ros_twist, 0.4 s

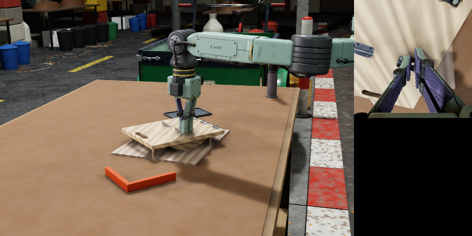R 744 198 61, 0 0 -100, -92 39 0, 6. Base. Camera 386 1511 483, 27 -92 -28, -96 -27 -2

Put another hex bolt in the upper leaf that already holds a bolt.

twist: {linear: {x: 0.000, y: 0.000, z: 0.000}, angular: {x: -0.01, y: 0.00, z: 0.00}}
gripper: {position: 0.021}
cmd_vel: {linear: {x: 0.000, y: 0.000}, angular: {z: 0.000}}
